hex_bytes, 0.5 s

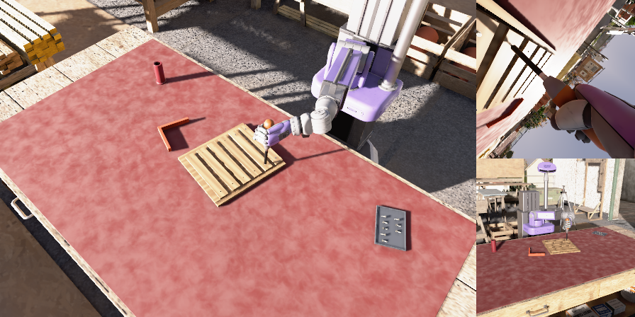R 48 927 888, -82 11 57, -53 22 -82, 0, tips 36 65 102, 19 31 74, 6 29 74, -8 26 69, -20 27 69. Base. Camera 1092, 0 77 63, 100 0 0

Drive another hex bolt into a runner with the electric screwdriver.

8008187D3800800800FFF8008008008008008007F17F3800800800800800800800800800800
